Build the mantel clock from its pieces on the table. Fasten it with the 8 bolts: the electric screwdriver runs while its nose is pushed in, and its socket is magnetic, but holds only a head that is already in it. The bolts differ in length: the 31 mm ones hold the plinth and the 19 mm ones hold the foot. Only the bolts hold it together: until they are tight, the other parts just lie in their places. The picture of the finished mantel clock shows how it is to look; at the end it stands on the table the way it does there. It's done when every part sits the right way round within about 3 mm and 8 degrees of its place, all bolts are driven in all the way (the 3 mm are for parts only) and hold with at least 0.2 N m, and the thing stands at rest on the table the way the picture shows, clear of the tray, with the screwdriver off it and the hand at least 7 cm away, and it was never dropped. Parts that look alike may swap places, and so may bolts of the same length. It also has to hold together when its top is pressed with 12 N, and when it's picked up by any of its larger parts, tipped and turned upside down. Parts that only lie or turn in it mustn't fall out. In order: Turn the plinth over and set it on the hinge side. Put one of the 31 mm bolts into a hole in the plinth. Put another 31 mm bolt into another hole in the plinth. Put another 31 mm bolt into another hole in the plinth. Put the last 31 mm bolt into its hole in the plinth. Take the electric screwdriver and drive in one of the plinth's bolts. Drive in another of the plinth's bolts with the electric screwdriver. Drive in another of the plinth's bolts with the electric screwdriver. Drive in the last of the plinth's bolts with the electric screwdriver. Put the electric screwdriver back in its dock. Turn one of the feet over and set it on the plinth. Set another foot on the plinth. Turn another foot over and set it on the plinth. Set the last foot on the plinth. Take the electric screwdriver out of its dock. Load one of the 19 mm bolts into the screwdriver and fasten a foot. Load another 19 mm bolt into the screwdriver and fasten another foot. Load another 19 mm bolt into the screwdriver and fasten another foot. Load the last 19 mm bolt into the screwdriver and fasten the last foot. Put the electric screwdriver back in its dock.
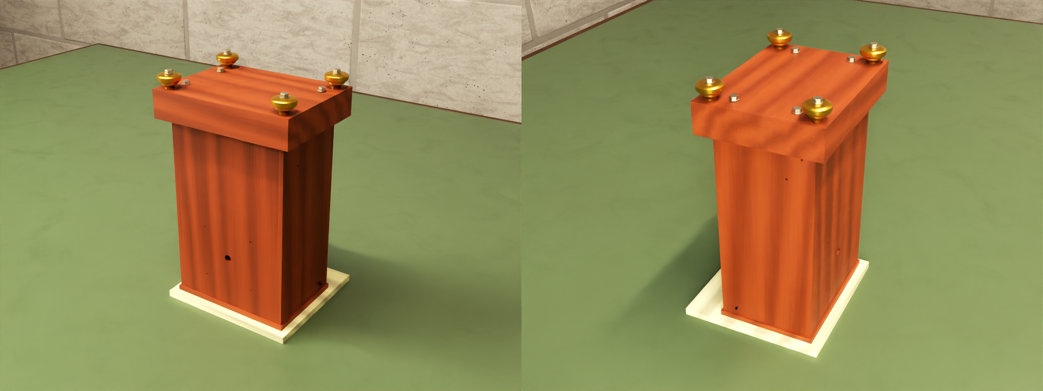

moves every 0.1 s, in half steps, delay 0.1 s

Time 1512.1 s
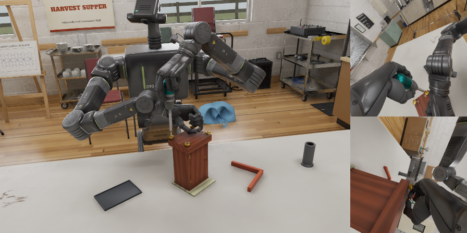C524 R517618471558550436574501568000t517537606i518557608m506543574r490540566l479539560e400615495 L492579464496600499580504560027t515473624i523432625m508430625r490457556l479458551e569579507

hold
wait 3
Lt501485496
hold
hold
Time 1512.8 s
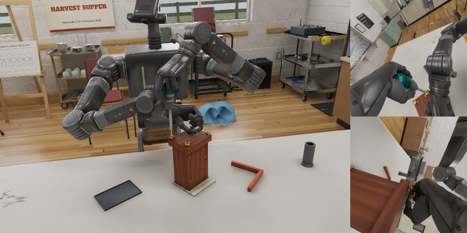C524 R517618471558550436574501568000t517537606i518557608m506543574r490540566l479539560e400615495 L492579464496600499580504560027t515473624i523432625m507430625r490457556l479458551e569579507

hold
hold
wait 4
L498498504
L498500504
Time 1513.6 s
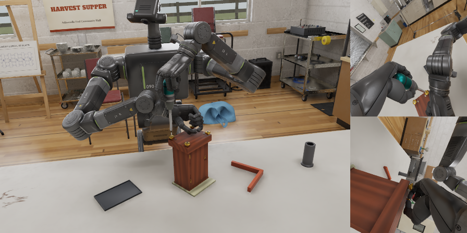C524 R517618471558550436574501568000t517537606i518557608m506543574r490540566l479539560e400615495 L492579465496600499580504560027t515473624i523432625m507430625r490457556l479458551e569579507

L499502502
hold
L499500502
hold
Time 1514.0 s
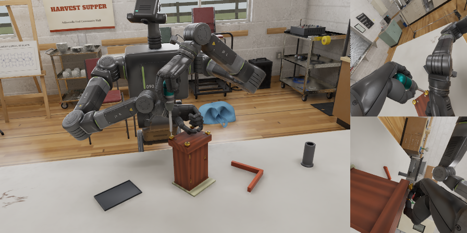C524 R517618471558550436574501568000t517537606i518557608m506543574r490540566l479539560e400615495 L492580464496600499580504560027t515473624i523432625m507430625r490457556l479458551e569580507

hold
L500498504
hold
L499500502
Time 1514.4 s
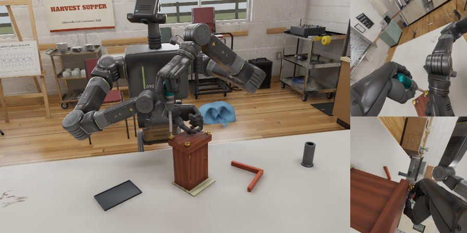C524 R517618471558550436574501568000t517537606i518557608m506543574r490540566l479539560e400615495 L492580465496600499580504560027t515473624i523432625m507430625r490457556l479458551e569580507

L499504502
L499496502
hold
hold
